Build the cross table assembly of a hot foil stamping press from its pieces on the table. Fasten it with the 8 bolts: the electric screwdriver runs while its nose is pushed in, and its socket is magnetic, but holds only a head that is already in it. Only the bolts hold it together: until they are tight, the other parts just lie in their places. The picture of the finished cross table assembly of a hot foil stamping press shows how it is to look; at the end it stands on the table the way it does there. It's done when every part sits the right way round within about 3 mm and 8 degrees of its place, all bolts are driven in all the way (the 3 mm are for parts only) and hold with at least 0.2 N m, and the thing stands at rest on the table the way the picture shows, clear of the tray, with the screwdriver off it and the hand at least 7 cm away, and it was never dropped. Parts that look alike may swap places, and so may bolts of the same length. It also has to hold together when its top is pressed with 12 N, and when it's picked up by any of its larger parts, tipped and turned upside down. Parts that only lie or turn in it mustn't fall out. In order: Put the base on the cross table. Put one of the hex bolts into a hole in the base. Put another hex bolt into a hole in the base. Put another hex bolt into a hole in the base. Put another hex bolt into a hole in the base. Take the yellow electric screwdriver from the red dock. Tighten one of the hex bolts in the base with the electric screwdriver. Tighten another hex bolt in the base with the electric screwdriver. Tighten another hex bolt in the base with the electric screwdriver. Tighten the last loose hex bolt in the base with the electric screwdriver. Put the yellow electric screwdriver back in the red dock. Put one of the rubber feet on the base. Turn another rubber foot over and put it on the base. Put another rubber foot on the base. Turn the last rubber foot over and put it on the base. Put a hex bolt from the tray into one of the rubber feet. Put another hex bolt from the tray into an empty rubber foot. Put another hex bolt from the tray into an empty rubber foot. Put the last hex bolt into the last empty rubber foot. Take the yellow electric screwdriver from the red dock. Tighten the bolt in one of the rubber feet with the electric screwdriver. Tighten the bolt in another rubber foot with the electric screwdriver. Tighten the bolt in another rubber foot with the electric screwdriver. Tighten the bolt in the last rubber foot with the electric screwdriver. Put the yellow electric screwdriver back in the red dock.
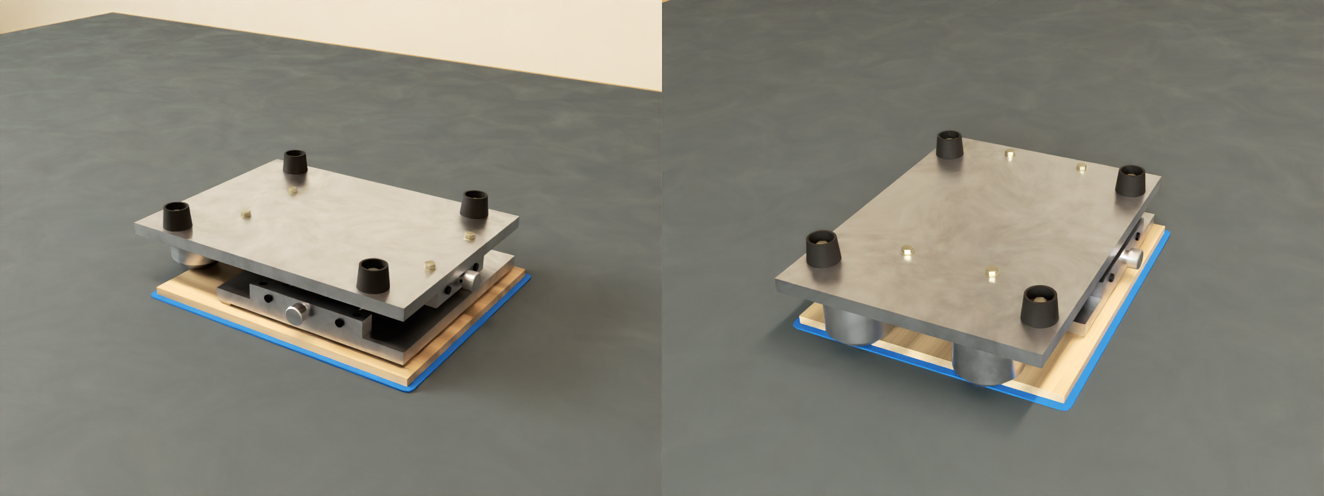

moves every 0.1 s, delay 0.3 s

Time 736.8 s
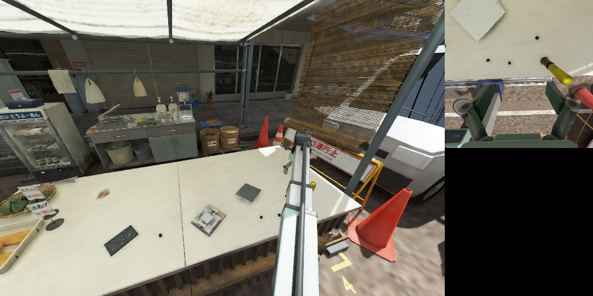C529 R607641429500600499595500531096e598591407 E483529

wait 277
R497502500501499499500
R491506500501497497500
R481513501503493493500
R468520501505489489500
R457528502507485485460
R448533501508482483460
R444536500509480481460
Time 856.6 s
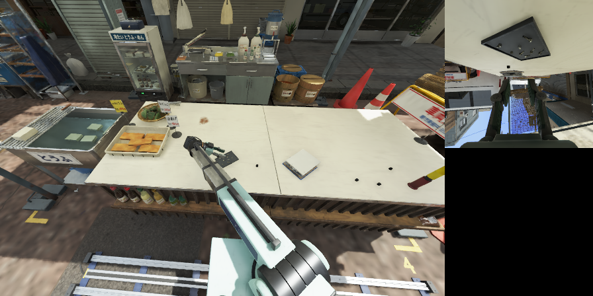C549 R501699408587549508490501600034e464665383 E503548

hold
R500503500
hold
hold
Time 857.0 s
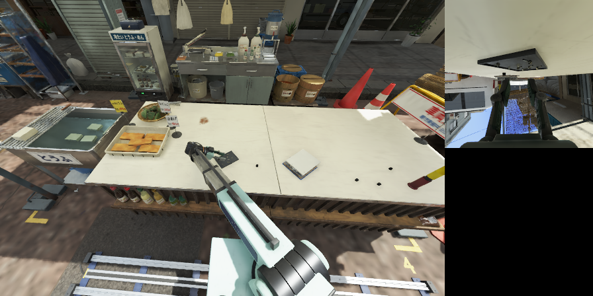C549 R501704408587548512486501599034e465670381 E503548

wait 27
R500500500500500500478
R500501500
R500502500
R500503500500501500500
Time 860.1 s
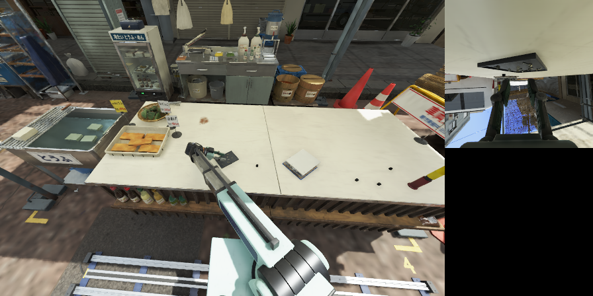C549 R501705408587549512486501599034e465670381 E503548

R500504500
R500505500500502500500
R499506500
R499507500
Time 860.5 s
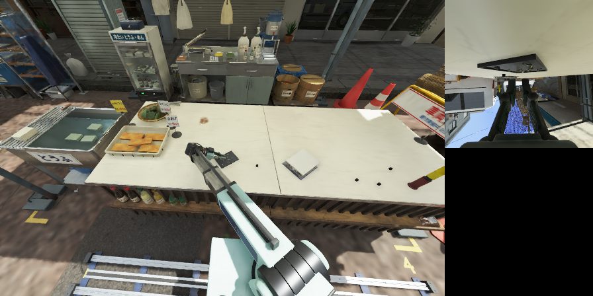C549 R501706408587549511486501599012e465671381 E503548

R499508500500502501500
R499508500
R499508500
R499508500500501500500
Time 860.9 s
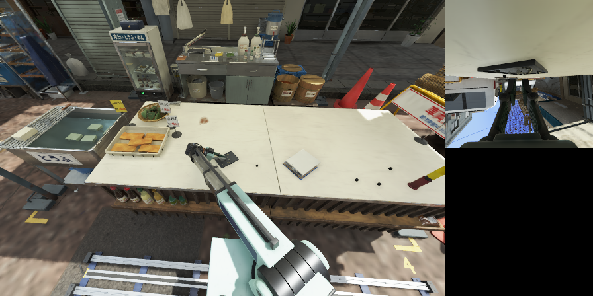C549 R501707408587549510488501599012e464673382 E503548

R500508500
R500507500
R500505500
hold
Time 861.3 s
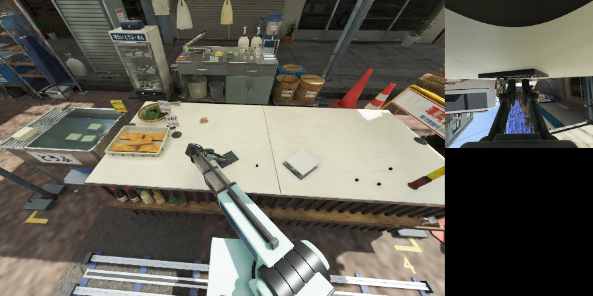C549 R500710408587549509489501599012e464675383 E503548

hold
R500502500500500500494
R500502500500500500494
R500502500500500500494
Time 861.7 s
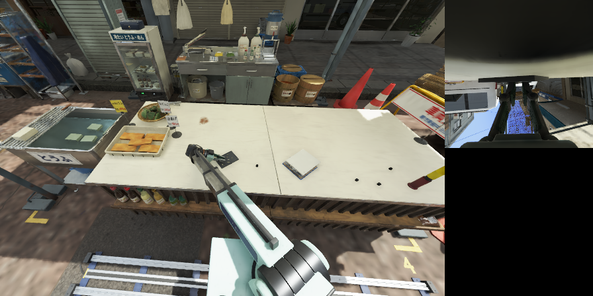C549 R500711408587549509489501599012e464676383 E503548

hold
hold
hold
hold
hold
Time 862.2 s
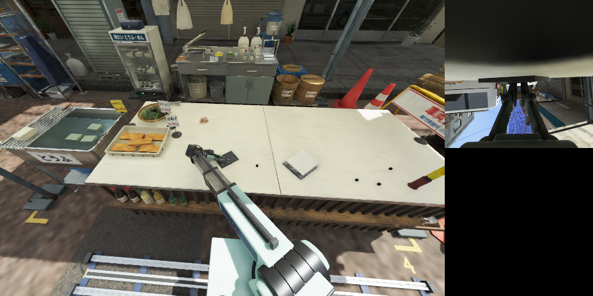C549 R500711408587548509489501599007e464676383 E503548

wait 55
R501499500
R502495500500500501500
R508488500499499503500
R518480499498499506500
R531476498497498510500
R545476497496497513500
R555479497496497515500
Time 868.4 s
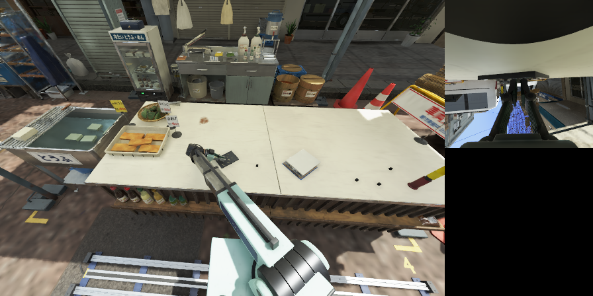C549 R503707408585552509489502599007e466672383 E503548

R562483496496496516500
R565486497496496516500
R566488497495496516500
R567489498495496517500
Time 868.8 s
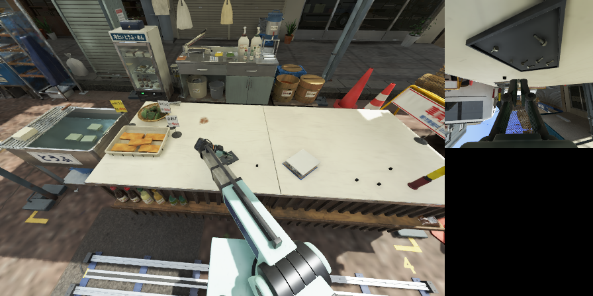C549 R520701407575565509485504599007e485660381 E503548

R567490498495496517500
R567490497496496517500
R567489497496496516500
R568489497496497516500
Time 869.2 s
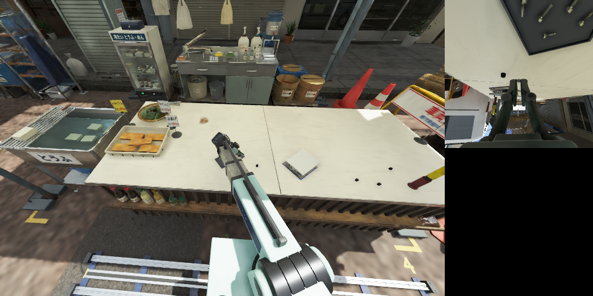C549 R542697406561579507480506598007e510650379 E503548

R569490497495497517500
R570491497495497517500
R570492497495496517500
R569492497496496516500
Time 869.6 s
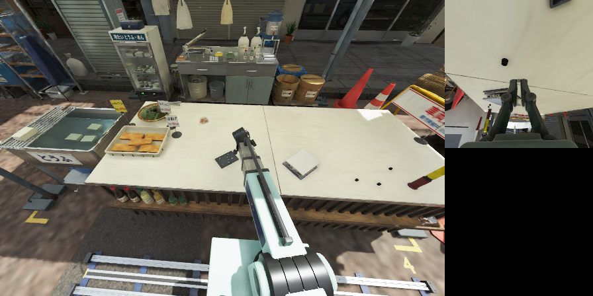C549 R560694406548588506476507597007e535642378 E503548

R567492497496496516500
R566492498495496516500
R567492498495496516500
R568494498495497516500
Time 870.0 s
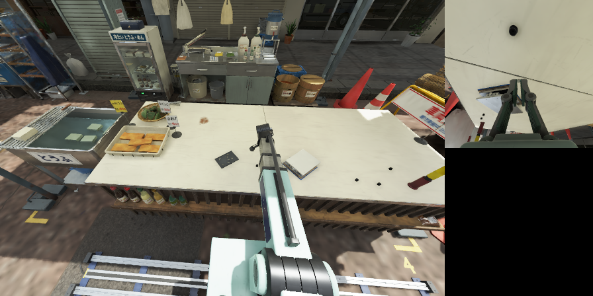C549 R582692405530595503471507595006e562637379 E503548

R569495497495497517500
R568495497495497517500
R568496497495496517500
R568497498495496516500
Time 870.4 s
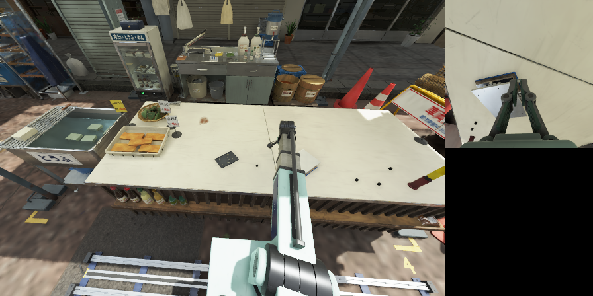C549 R606690404510599497465506594006e589633382 E503548

R568499498495496516500
R569500498495497516500
R569501497495497517500
R566505497495497516500
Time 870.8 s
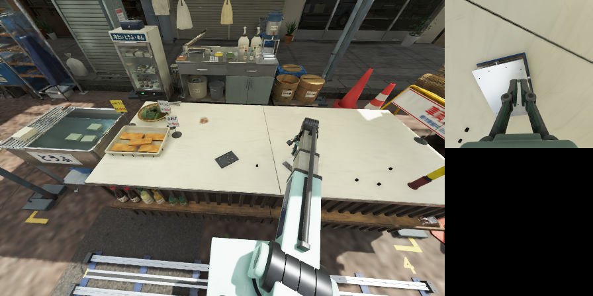C549 R625689403494600493461504592006e617632386 E503548

R560509497496497515500
R548514498497497512500
R533517499497498509500
R519516500
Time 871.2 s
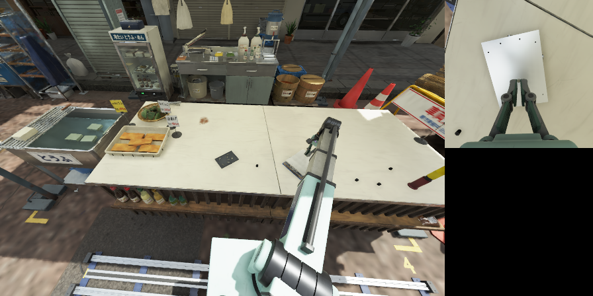C549 R648691402475596487457501590006e644635390 E503548

R509513500499499503500
R503509500
hold
hold
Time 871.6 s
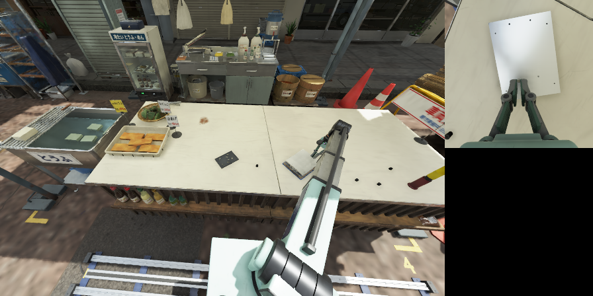C549 R654695402469594484455500590006e656640392 E503548

hold
hold
hold
hold
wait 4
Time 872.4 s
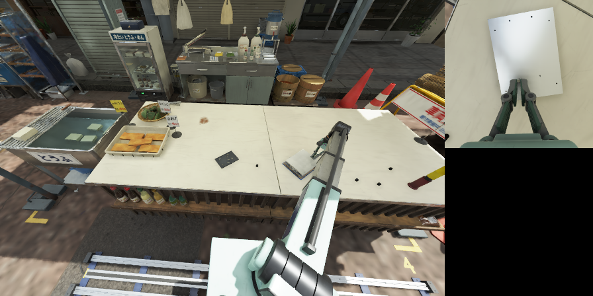C549 R655696402469594485455500589006e657642392 E503548

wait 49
R500501500
R500503500
R501505500
R501507500
R501506500
hold
R500502500
hold
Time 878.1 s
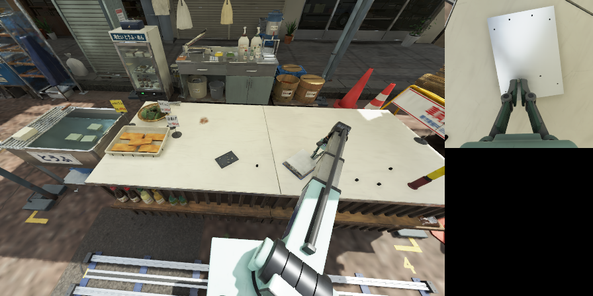C549 R655698402469594485455500589006e657643392 E503548

hold
hold
hold
hold
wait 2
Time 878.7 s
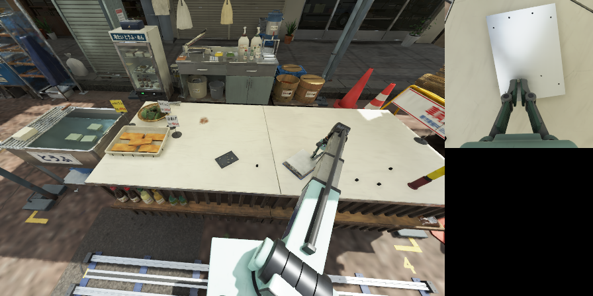C549 R655699402469594485455500589006e657644392 E503548

hold
hold
R500501501
hold
R500502501500500499500
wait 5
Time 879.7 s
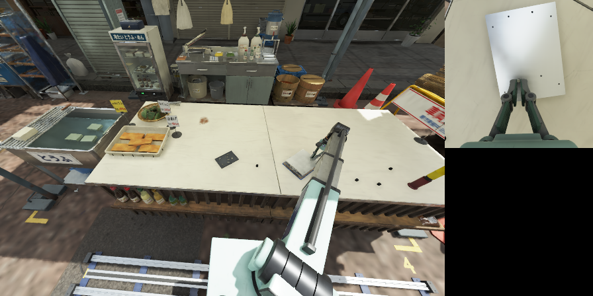C549 R655699402470594485455500589006e657644392 E503548

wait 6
R500501500
R500504500
R500506500
hold
hold
hold
hold
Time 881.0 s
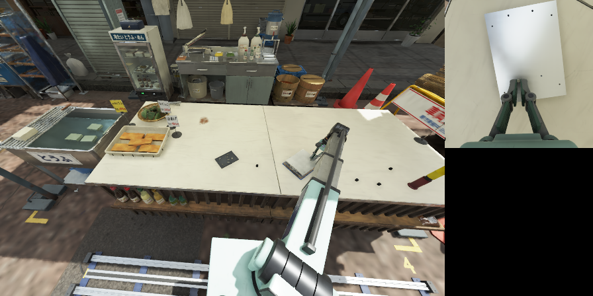C549 R655700402470594485455500589006e657645392 E503548

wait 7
R500500500500500500506
hold
hold
hold
hold
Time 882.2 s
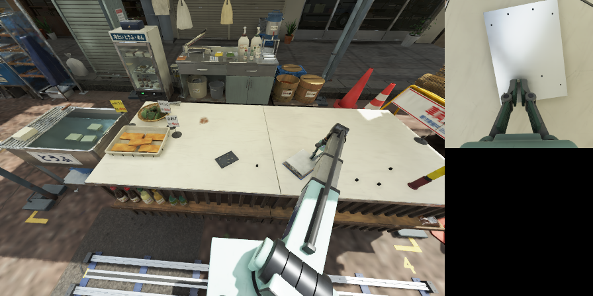C549 R655701402470594485455500589013e657645392 E503548

hold
hold
hold
hold
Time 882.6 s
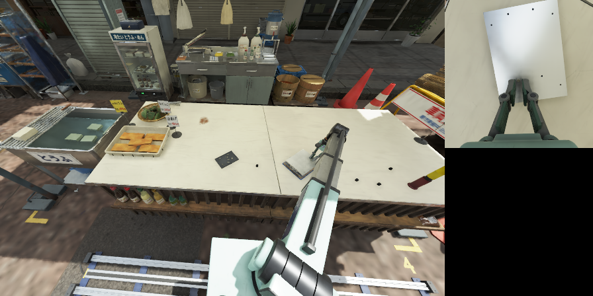C549 R655701402470594485455500589013e657645392 E503548

hold
hold
hold
hold
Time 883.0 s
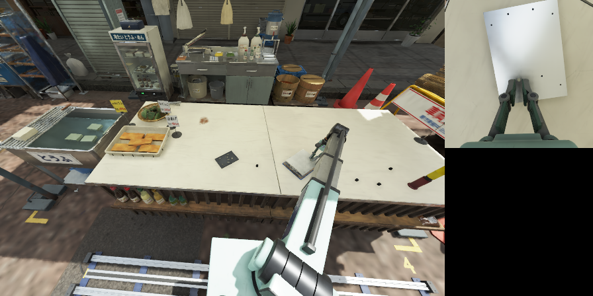C549 R655701402470594485455500589013e657645392 E503548

hold
hold
hold
hold
